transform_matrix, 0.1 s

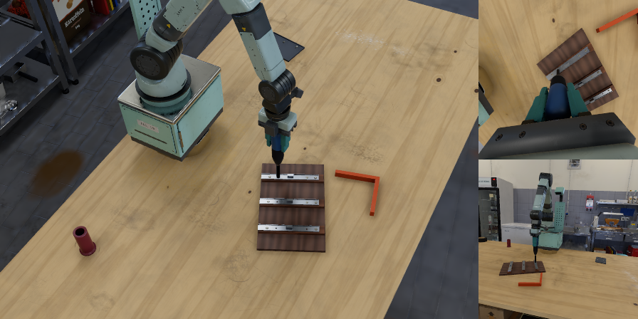R 367 -14 175, 0 0 -100, 100 1 0, 36. Camera 917 -1001 1465, -37 53 -77, 86 51 -6
matrix: -0.006 1.000 -0.005 0.367 1.000 0.006 -0.002 -0.014 -0.002 -0.005 -1.000 0.175; gripper: 0.036

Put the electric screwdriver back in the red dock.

matrix: -0.007 1.000 0.001 0.367 1.000 0.007 0.000 -0.014 0.000 0.001 -1.000 0.172; gripper: 0.026
